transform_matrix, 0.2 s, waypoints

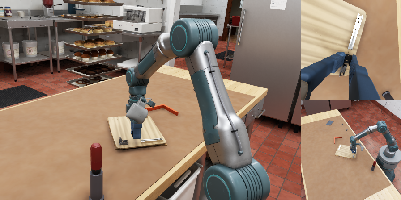R 512 -201 54, -12 9 -99, -78 61 15, 17. Base. Camera -99 601 609, 53 -77 -36, -81 -59 7
matrix: -0.619 -0.776 -0.116 0.512 -0.785 0.612 0.095 -0.201 -0.003 0.149 -0.989 0.054; gripper: 0.017
base: 0.000 0.000 0.000

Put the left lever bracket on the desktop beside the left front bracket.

matrix: -0.619 -0.777 -0.115 0.512 -0.785 0.612 0.093 -0.200 -0.002 0.148 -0.989 0.040; gripper: 0.011
